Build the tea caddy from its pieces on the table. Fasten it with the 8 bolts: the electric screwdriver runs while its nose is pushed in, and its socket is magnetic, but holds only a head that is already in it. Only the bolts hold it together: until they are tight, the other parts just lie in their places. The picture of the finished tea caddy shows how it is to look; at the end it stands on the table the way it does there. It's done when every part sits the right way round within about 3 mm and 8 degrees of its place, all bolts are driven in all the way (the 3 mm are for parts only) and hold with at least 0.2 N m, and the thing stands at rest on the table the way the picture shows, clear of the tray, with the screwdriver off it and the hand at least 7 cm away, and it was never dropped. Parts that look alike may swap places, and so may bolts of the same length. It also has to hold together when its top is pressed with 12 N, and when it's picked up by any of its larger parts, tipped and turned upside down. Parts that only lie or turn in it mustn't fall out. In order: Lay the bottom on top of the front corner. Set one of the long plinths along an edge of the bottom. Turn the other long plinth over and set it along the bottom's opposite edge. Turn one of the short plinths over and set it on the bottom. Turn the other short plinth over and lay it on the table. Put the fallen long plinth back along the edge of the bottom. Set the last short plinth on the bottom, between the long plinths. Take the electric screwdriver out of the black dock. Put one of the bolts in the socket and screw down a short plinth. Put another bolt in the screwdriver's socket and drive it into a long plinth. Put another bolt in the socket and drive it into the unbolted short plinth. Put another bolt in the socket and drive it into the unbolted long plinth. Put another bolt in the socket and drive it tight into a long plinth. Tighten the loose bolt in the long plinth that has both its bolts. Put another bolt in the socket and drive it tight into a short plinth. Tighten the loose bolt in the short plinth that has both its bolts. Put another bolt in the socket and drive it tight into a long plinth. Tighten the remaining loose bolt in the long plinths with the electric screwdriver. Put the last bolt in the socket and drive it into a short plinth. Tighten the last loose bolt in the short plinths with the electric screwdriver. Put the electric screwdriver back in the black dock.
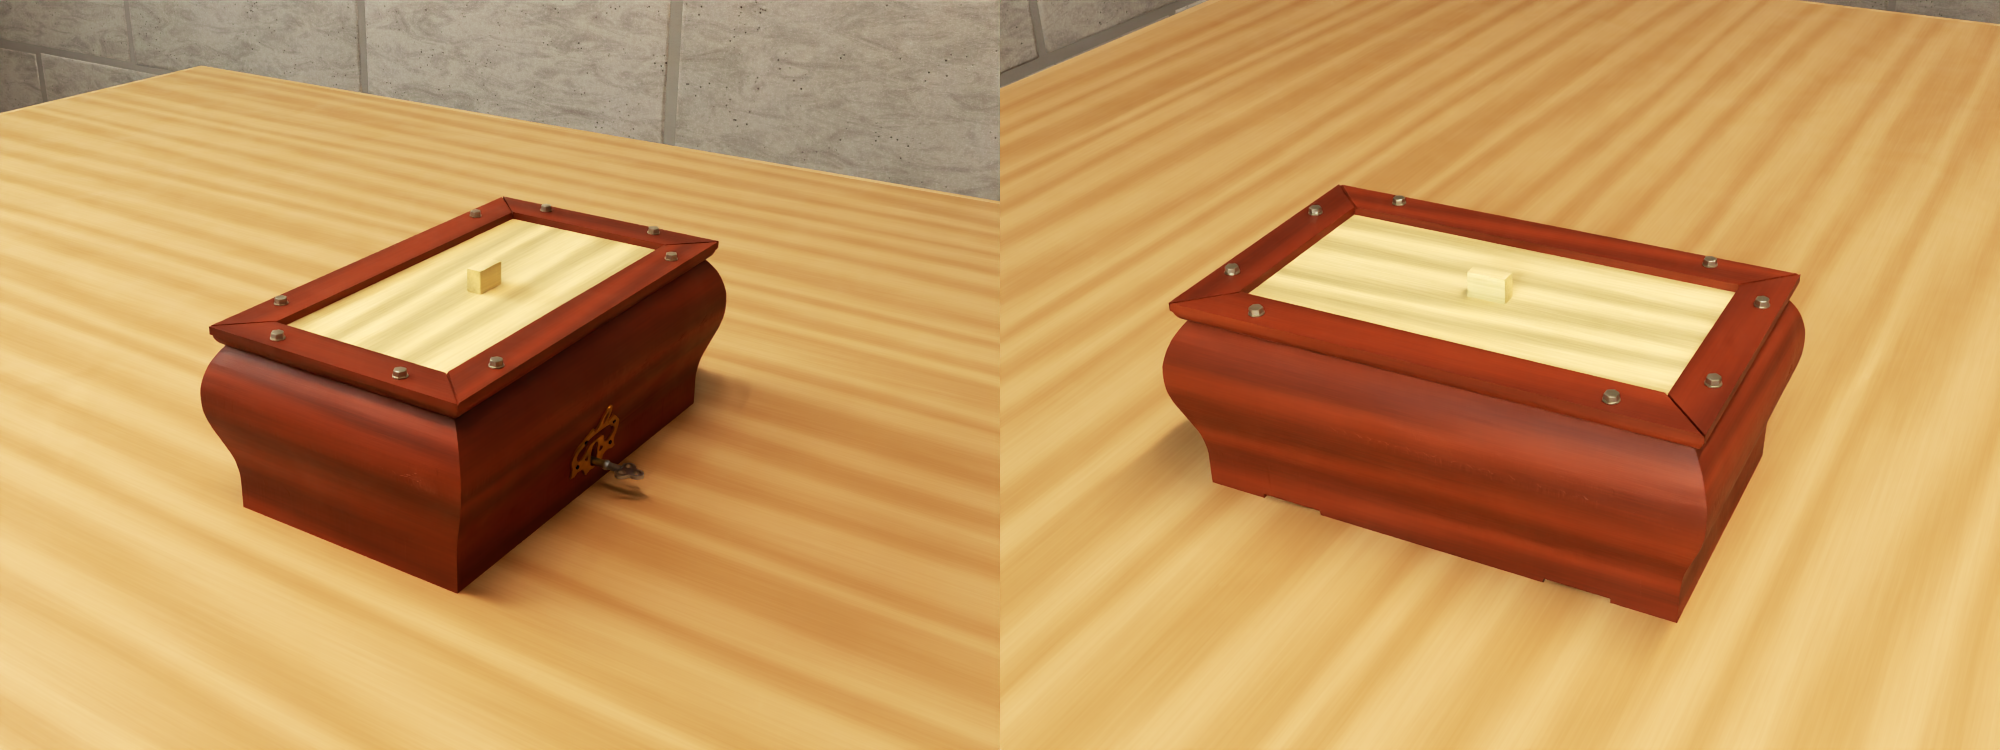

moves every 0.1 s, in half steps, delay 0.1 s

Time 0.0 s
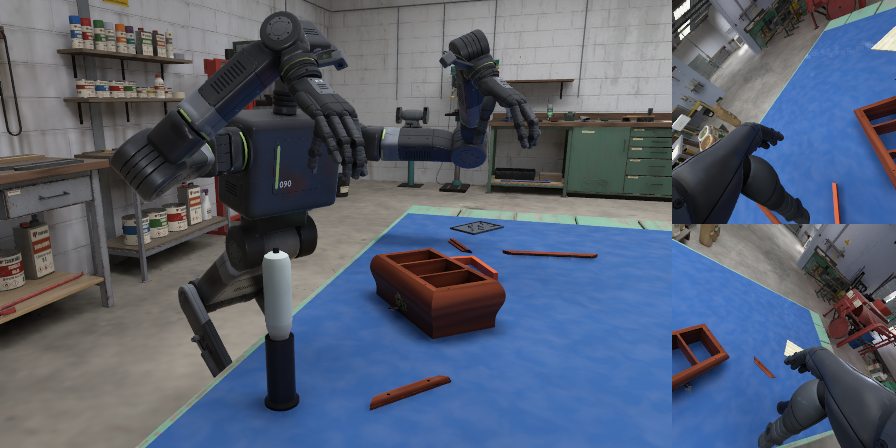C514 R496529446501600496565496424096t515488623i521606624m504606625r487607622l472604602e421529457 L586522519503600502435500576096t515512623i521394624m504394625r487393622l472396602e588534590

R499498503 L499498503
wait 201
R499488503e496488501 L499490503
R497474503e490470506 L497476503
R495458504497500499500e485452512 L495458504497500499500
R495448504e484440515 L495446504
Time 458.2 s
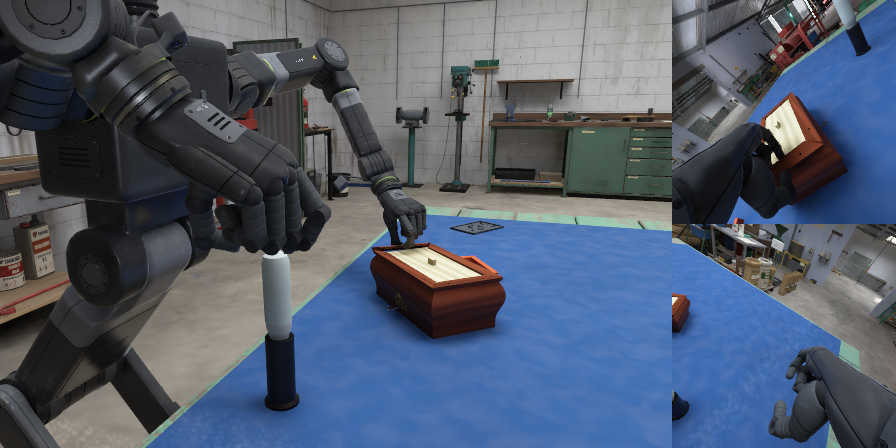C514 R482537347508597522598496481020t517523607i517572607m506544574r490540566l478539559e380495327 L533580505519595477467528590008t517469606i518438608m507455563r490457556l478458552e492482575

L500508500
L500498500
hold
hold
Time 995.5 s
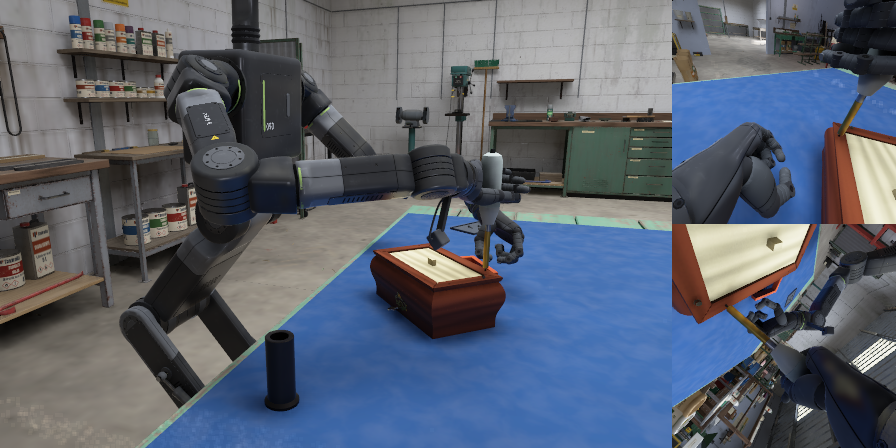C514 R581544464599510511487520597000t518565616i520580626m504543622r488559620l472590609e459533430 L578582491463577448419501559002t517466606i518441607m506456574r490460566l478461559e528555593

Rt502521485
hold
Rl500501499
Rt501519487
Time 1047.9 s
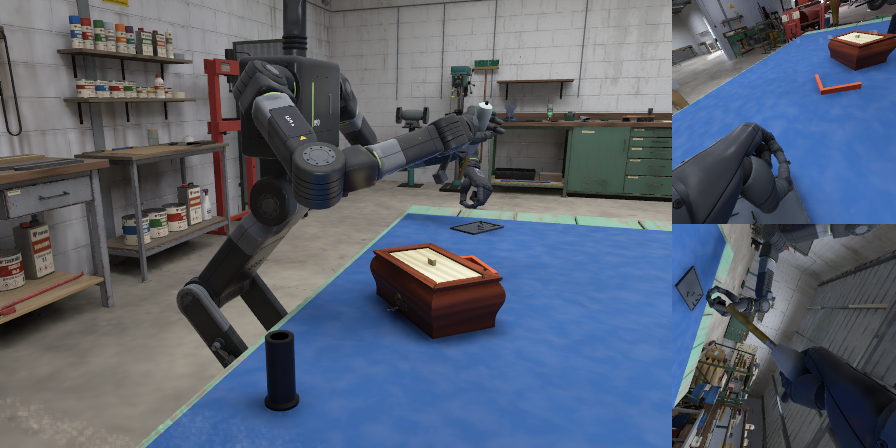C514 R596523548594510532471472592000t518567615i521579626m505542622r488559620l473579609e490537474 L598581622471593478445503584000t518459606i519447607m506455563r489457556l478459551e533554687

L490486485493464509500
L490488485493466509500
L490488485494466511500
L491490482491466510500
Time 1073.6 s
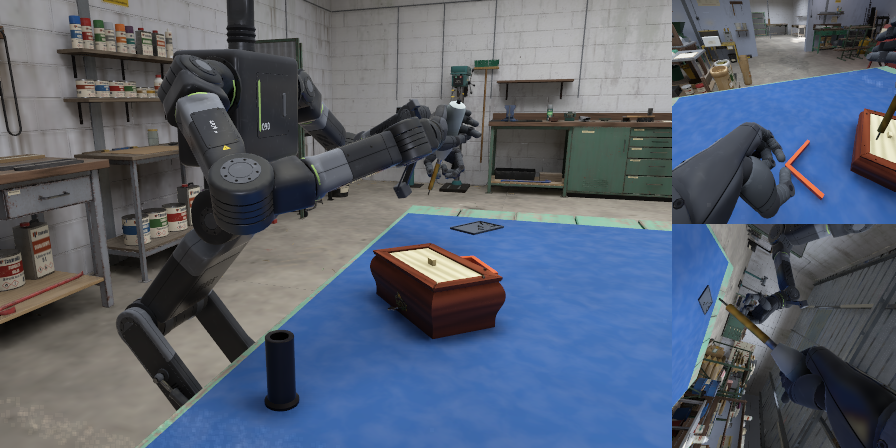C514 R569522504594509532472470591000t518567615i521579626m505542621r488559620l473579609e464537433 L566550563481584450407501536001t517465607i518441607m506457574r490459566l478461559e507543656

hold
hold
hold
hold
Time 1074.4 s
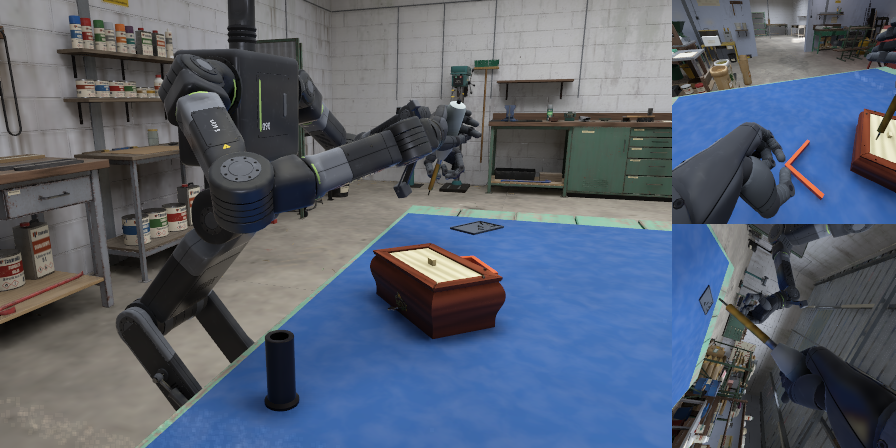C514 R570522505594509532472471591000t518567615i521579626m504542621r488559620l473579609e464537433 L566550565481584449407500536001t517465607i518441607m506457574r490459566l478461559e507544656

Rm501491495
hold
hold
hold
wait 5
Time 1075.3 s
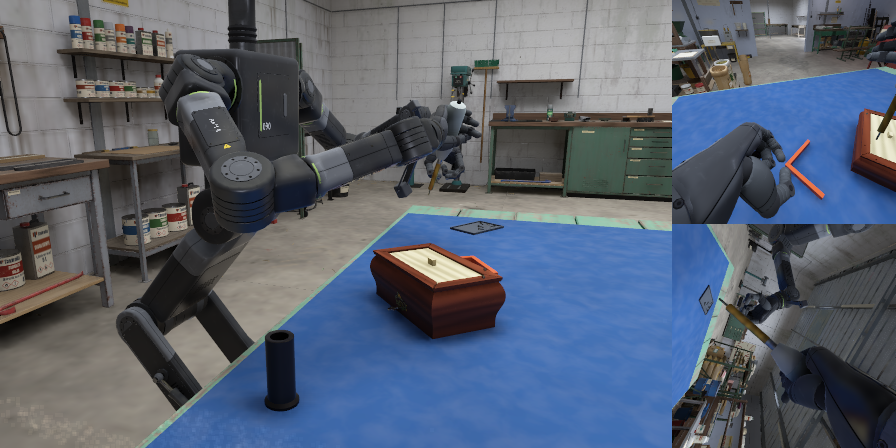C514 R570522505594509532472471591000t518567615i521579626m505542621r488559620l473579609e464537433 L566550565481584449407500536001t517465607i518441607m506457574r490459566l478461559e507544656

hold
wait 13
Rt501520486 L497498499
R491502499494500500500 L494504496
R484510502486502497500 L489514489
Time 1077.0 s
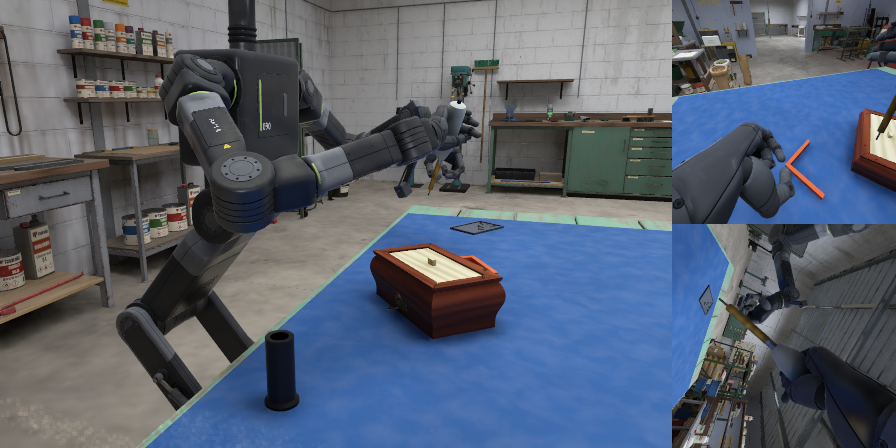C514 R570522505594509532472471592000t518567615i521579626m505542621r488559620l473579609e464536433 L566550565481584449407500536001t517465607i518441607m506457574r490459566l478461559e507544656

R472522504476504492500 L484528476502500499500
R464534507464504490500 L477540464504500499500
R457540506459504488500 L472552449503500497500
R455542506459504488500 L467562442503500497500
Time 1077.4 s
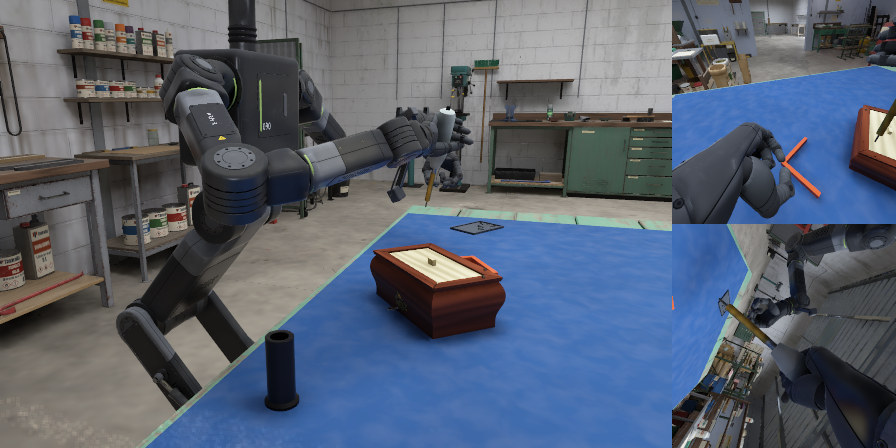C514 R565528507596509528473492596000t518567615i521579626m505542621r488559620l473579609e460528427 L563557559481585451407500536001t517465607i518441607m506457574r490459566l478461559e506549652

R463536504467504491500 L471558447504500499500
R474526504476502494500 L477550455504500499500
R482522505483500496500 L482544464
R487522501487502499500 L482544464504500499500
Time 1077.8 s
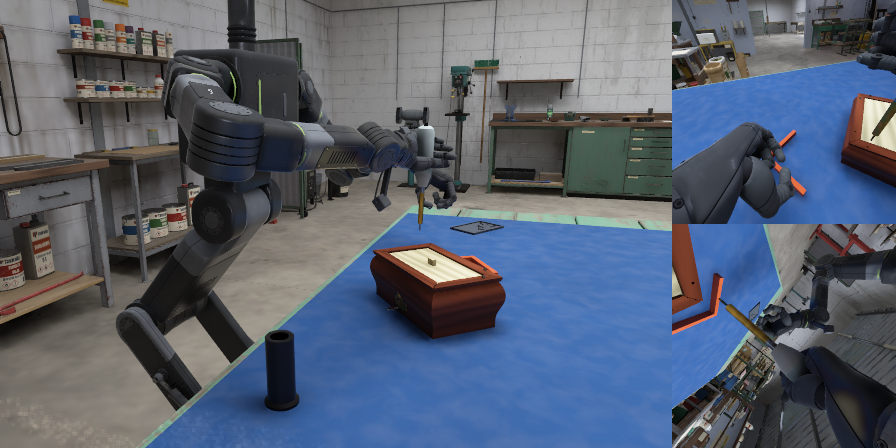C514 R558535508597507523476514596000t518567615i521579626m505542621r488559620l473579609e462511422 L558569549482586453407501536001t517465607i518441607m506457574r490459566l478461559e503557645

R493518498492502501500 L479548463
R497510497 L481544467503500497500
Rm501492496 L483534477
L489516487
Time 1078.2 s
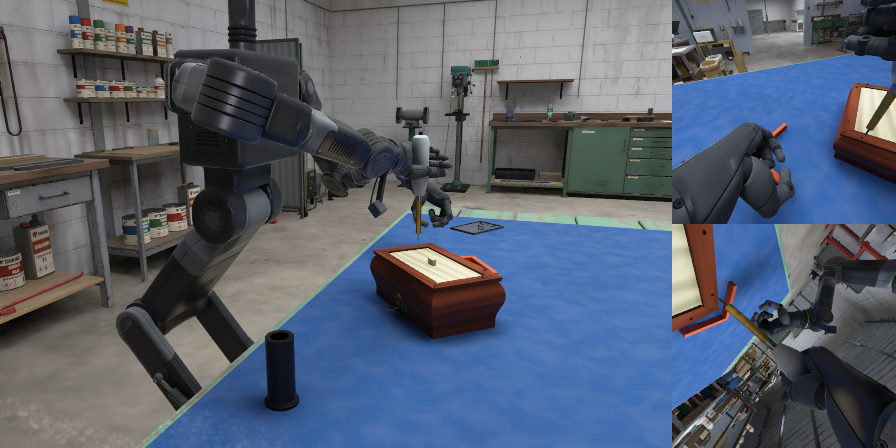C514 R557538508597507522477519595000t518567615i521579626m505542621r488559620l473579609e464504422 L554578542483587454407501537001t517465607i518441607m506457574r490459566l478461559e500562639

hold
Rm501491495
hold
hold
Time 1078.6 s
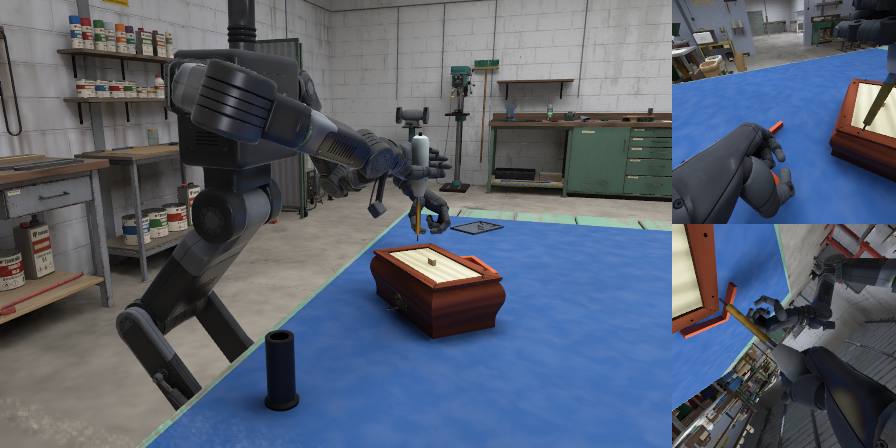C514 R557538508597508522477519595000t518567615i521579626m505542621r488559620l473579609e464504422 L554580541483587454407501537001t517465607i518441607m506457574r490459566l478461559e500563639

hold
hold
hold
hold
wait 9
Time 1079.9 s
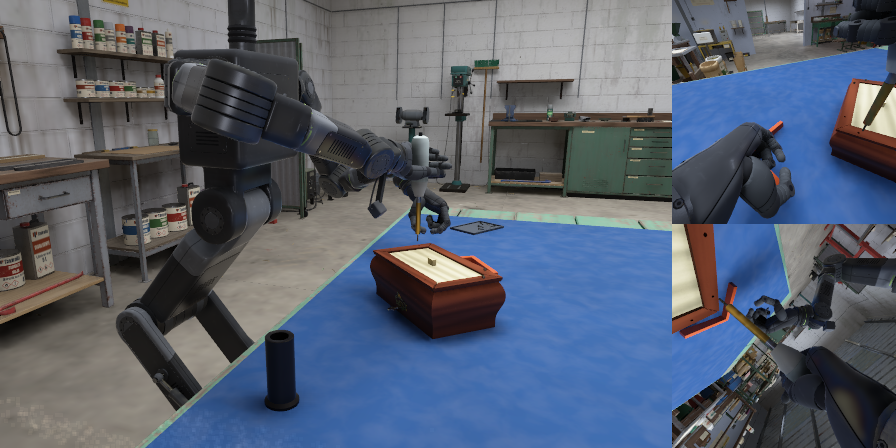C514 R557538508597508522477519595000t518567615i521579626m505542621r488559620l473579609e465504422 L554580541483587454407501537001t517465607i518441607m506457574r490459566l478461559e500563639

hold
hold
hold
hold
Rt502521485
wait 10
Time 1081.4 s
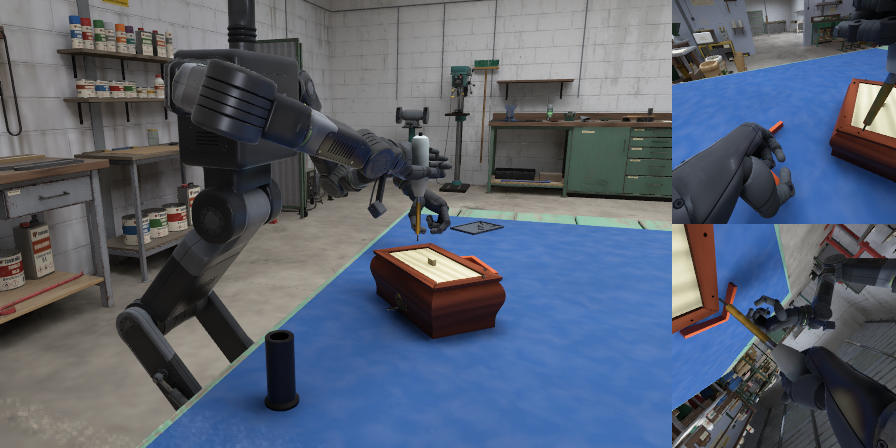C514 R557538508597508522477519595000t518567615i521579626m505542621r488559620l473579609e465504422 L554580541483587454407501537001t517465607i518441607m506457574r490459566l478461559e500563639

hold
hold
hold
hold
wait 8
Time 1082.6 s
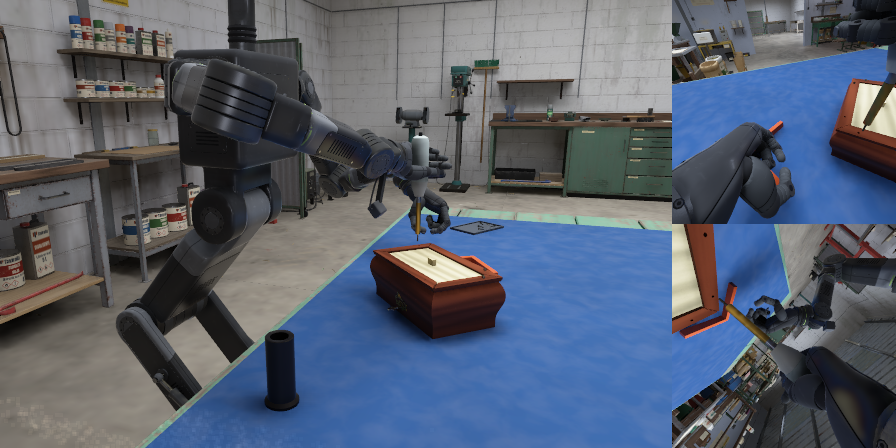C514 R557538508597508522477519595000t518567615i521579626m505542621r488559620l473579609e465504422 L554580541483587454407501537001t517465607i518441607m506457574r490459566l478461559e500563639

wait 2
R499498498
R499500498
R501502497
R502502499
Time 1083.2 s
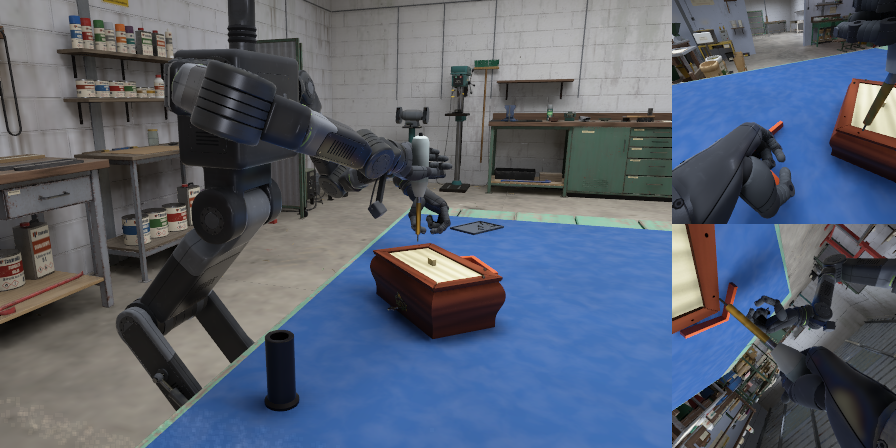C514 R557539508597508522477519595000t518567615i521579626m505542621r488559620l473579609e464505422 L554580541483587454407501537001t517465607i518441607m506457574r490459566l478461559e500563639

R504504499
R502504499
R502504499
R500502500
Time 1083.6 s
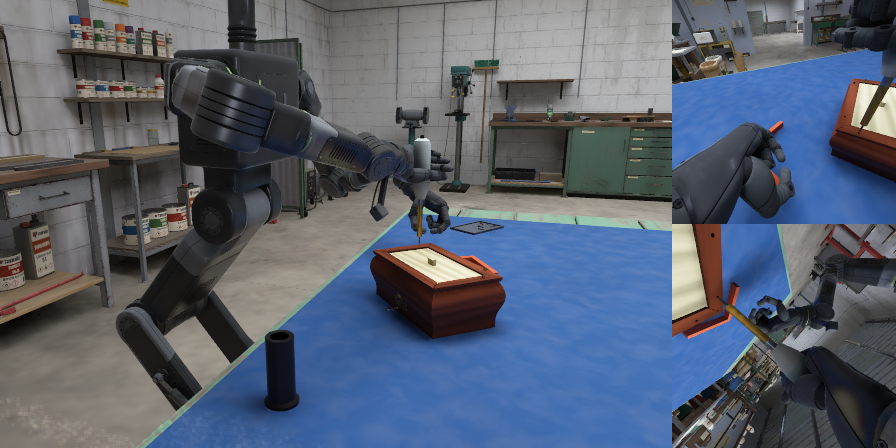C514 R558540507597508522477519595000t518567615i521579626m505542621r488559620l473579609e464508422 L554580541483587454407501537001t517465607i518441607m506457574r490459566l478461559e500563639

R500502500
hold
hold
R497498499
